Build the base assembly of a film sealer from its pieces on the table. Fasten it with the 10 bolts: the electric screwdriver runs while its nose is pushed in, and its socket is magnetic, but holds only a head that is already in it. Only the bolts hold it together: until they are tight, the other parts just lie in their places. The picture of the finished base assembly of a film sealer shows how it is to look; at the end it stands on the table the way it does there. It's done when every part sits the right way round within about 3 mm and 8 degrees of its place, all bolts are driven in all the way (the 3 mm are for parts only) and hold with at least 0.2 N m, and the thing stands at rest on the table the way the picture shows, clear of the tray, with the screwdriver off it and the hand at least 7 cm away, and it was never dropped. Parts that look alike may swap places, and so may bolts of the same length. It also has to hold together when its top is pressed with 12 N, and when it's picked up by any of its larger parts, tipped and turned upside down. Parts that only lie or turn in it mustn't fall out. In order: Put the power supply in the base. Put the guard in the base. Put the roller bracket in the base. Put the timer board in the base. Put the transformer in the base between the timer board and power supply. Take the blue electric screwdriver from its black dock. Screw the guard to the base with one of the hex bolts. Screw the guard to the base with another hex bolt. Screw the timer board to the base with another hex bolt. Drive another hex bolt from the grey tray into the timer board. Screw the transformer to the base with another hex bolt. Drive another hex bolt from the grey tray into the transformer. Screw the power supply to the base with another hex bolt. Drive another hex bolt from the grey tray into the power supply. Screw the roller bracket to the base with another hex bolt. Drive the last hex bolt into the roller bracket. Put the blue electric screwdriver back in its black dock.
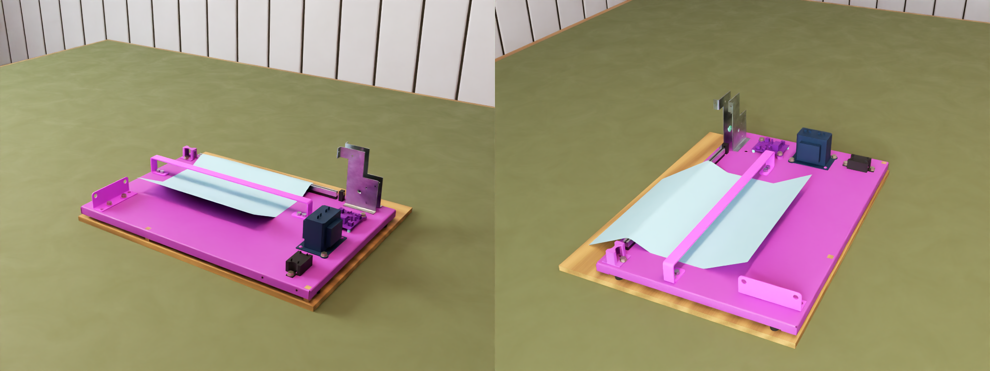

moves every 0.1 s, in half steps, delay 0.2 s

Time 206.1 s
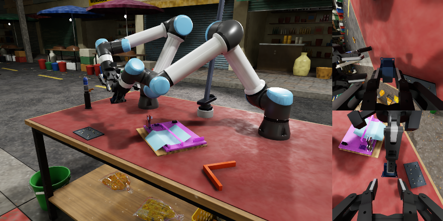C518 R427573561529583453421493439046 L433583546453566559532575441032

R521466573546482532500 L561448480484500486500
R520470567540486531500 L587460483476500481500
R515476556535490529500 L606484489473500478500
R511482542524492519500 L613506496473502476500
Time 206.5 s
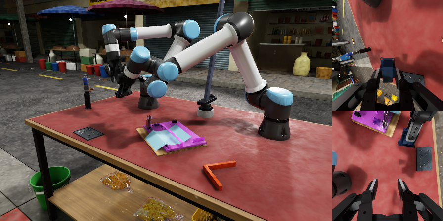C518 R431565576512598485431498428046 L444573542457573553536568436032

R505486527513496510500 L613526500471504476500
R502492514 L606540504471506476500
L600546507471506476500
L594556504471506476500
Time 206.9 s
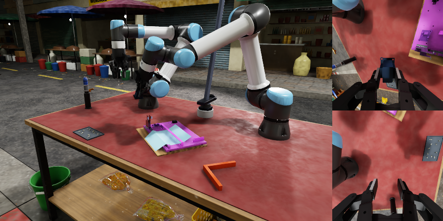C518 R433561584500600499434499425046 L468576541470588538544548424032

L588564503469508478500
L582576505469508478500
L574584507471508478500
L556582505472510480500
